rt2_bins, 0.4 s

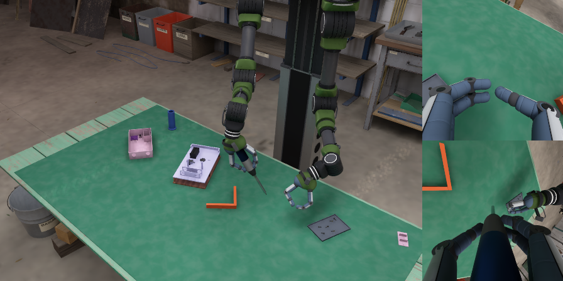R 582 182 250, -22 47 -85, -68 55 48, 26, tips 0 -22 144, 12 22 146, -12 21 146. L 512 370 95, 71 8 -70, 29 -94 19, 6, tips 0 12 129, 12 -11 131, -12 -11 131. Base. Camera 1633 965 1231, -61 -57 -55, -68 73 -1

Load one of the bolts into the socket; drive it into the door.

0 108 61 127 106 116 139 233 128 128 128 128 128 128 128 128 128 113 148 116 134 182 117 243 128 128 128 128 128 128 128 128 128 128 128 128
